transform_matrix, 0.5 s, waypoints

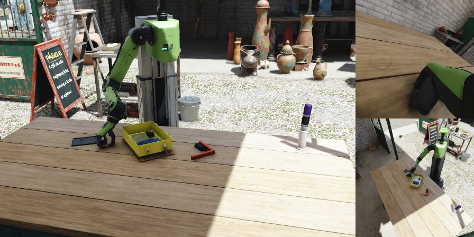R 451 -489 756, 15 4 -99, 17 -99 -1, 3, tips 18 34 106, 18 60 108, 6 43 74, -10 40 66. Base. Camera 2195 -795 1590, -86 35 -37, 39 92 -3
matrix: 0.973 0.171 0.154 0.451 0.167 -0.985 0.038 -0.489 0.158 -0.011 -0.987 0.756; gripper: 0.003; thumb: 0.018 0.034 0.106; index: 0.018 0.060 0.108; middle: 0.006 0.043 0.074; ring: -0.010 0.040 0.066
base: 0.000 0.000 0.000

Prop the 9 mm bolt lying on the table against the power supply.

matrix: 0.973 0.170 0.154 0.451 0.167 -0.985 0.037 -0.489 0.158 -0.011 -0.987 0.751; gripper: 0.002; thumb: 0.017 0.036 0.106; index: 0.018 0.059 0.107; ring: -0.010 0.041 0.066
